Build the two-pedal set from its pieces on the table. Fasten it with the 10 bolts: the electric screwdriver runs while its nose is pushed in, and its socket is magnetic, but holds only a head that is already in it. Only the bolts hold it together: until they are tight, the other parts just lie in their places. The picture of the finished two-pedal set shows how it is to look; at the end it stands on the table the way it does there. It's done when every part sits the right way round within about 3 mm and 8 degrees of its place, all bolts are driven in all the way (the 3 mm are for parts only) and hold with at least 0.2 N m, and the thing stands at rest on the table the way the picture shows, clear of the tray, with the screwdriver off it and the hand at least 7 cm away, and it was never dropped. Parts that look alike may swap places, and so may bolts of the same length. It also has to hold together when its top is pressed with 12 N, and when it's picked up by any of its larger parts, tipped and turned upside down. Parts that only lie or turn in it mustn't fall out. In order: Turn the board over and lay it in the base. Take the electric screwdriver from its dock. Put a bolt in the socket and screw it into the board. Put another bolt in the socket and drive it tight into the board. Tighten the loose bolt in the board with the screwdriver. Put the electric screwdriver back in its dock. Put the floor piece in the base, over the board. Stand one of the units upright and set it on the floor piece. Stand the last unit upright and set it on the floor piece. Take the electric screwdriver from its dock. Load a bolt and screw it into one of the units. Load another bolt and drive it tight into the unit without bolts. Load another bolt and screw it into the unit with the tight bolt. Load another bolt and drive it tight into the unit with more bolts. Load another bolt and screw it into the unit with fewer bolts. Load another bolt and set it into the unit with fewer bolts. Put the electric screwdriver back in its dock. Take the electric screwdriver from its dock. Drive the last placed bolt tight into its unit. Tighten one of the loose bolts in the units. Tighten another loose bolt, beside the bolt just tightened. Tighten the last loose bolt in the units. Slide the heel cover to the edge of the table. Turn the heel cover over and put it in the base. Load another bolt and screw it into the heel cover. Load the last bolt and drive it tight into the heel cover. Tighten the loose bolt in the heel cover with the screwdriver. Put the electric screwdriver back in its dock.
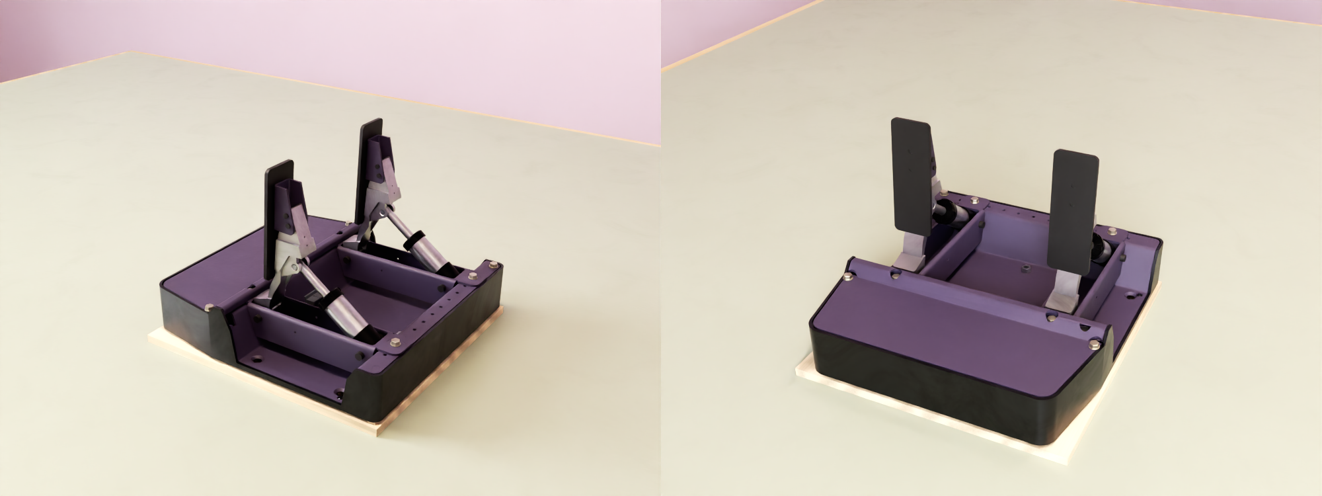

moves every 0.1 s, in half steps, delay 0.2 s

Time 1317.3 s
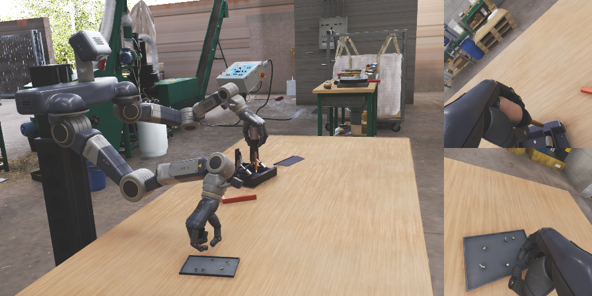C514 R485639521519598491420509441001t518535606i518559608m507544575r490540566l478539559e427605573 L528601675499600501408499539027t515474624i524432626m506432625r489457556l478458551e457582738

hold
hold
Lt502479494
hold
hold
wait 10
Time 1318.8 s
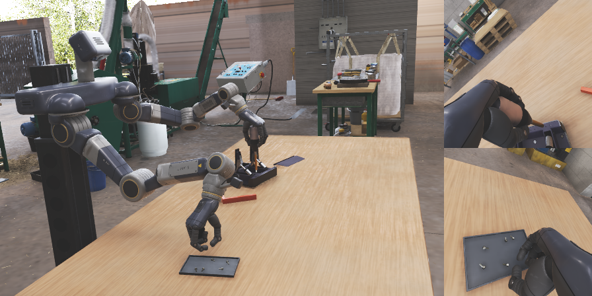C514 R485639521519598491420509441001t518535606i518559608m507544575r490540566l478539559e427605573 L528601675499600501408499539027t515474624i524432626m506432625r489457556l478458551e457582738

hold
hold
hold
hold
hold
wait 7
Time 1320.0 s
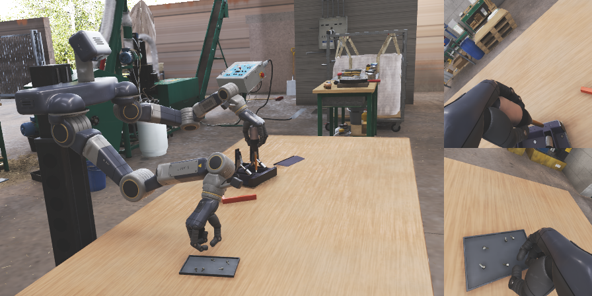C514 R485639521519598491420509441001t518535606i518559608m507544575r490540566l478539559e427605573 L528601675499600501408499539027t515474624i524432626m506432625r489457556l478458551e457582738

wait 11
Li498511497
hold
hold
hold
hold
hold
